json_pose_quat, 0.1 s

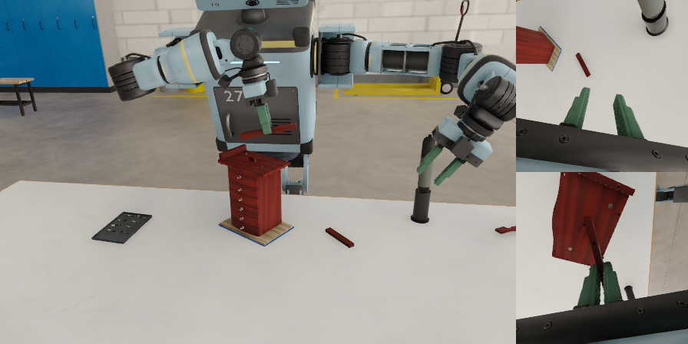R 386 87 272, 0 21 -98, -100 -2 0, 7. L 452 469 194, -11 -52 -85, 9 84 -53, 36. Base. Camera 1378 272 575, -90 -19 -38, -20 98 -4
{"right": {"position": [0.386, 0.087, 0.272], "rotation": [0.075, -0.710, 0.697, 0.074], "gripper": 0.007}, "left": {"position": [0.452, 0.469, 0.194], "rotation": [0.042, -0.060, -0.959, 0.274], "gripper": 0.036}, "base": [0.000, 0.000, 0.000]}

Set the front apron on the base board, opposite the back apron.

{"right": {"position": [0.376, 0.082, 0.260], "rotation": [0.041, -0.631, 0.773, 0.048], "gripper": 0.000}, "left": {"position": [0.430, 0.504, 0.167], "rotation": [0.017, -0.141, -0.964, 0.223]}}
